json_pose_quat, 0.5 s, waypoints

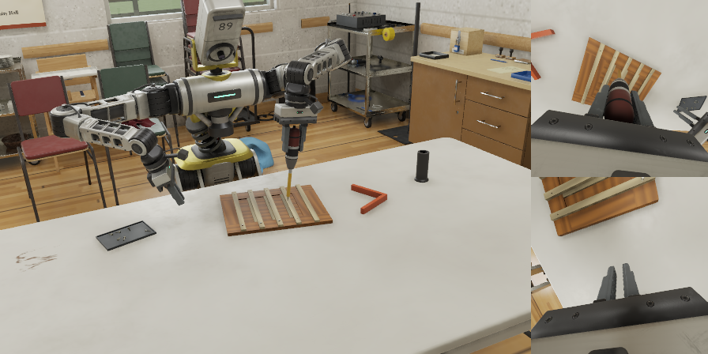R 366 -244 87, 0 38 -92, 96 -26 -10, 13. L 494 67 231, 0 -13 -99, -2 -99 13, 36. Base. Camera 1744 -518 734, -85 34 -39, 39 92 -5
{"right": {"position": [0.366, -0.244, 0.087], "rotation": [0.155, -0.785, -0.588, -0.118], "gripper": 0.013}, "left": {"position": [0.494, 0.067, 0.231], "rotation": [0.064, 0.998, -0.012, -0.001], "gripper": 0.036}, "base": [0.000, 0.000, 0.000]}

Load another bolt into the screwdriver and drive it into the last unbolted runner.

{"right": {"position": [0.343, -0.369, 0.078], "rotation": [0.051, -0.851, -0.521, -0.031]}, "left": {"position": [0.518, 0.062, 0.195], "rotation": [-0.001, 0.992, -0.128, 0.003], "gripper": 0.000}}
